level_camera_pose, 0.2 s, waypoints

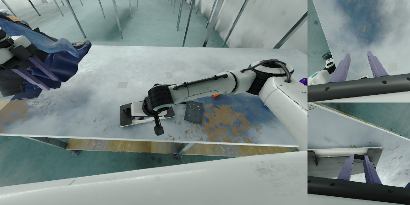R -65 462 243, -32 91 25, -94 -29 -17, 29. L -465 319 342, 6 100 4, 6 -4 100, 52. Base. Head -6 54. Camera 533, 0 81 59, 100 0 0
R484615311468591525406471483029 L384580335506600504506496600052 B500500500 E500500

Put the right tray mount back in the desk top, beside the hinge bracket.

R485614314453584527416468456000 L396582334522598500484503599049
